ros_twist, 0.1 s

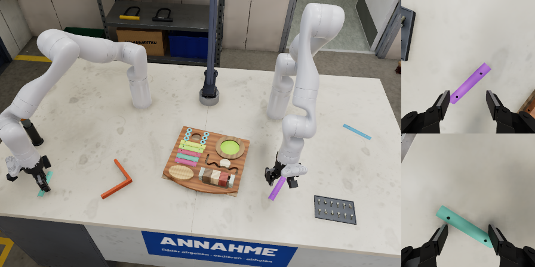R 569 -608 18, 0 0 -100, -79 -62 0, 71. L 487 319 57, 0 0 -100, 27 -96 0, 64. Camera 1191 87 1103, -65 -7 -75, -11 99 0

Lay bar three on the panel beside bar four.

right_twist: {linear: {x: -0.004, y: 0.007, z: 0.050}, angular: {x: 0.00, y: 0.00, z: 0.00}}
right_gripper: {position: 0.031}
left_twist: {linear: {x: 0.000, y: 0.000, z: 0.000}, angular: {x: 0.00, y: 0.00, z: 0.00}}
left_gripper: {position: 0.064}
